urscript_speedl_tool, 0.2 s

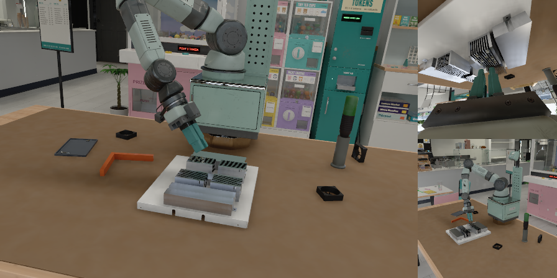R -2 327 874, 55 79 -28, 47 -1 88, 11. Camera 428, 2 33 94, 100 -7 0

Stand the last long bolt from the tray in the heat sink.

speedl(in_tool([0.112, -0.166, -0.110, 0.78, 0.20, 1.13]), a=5)
rq_move(225)
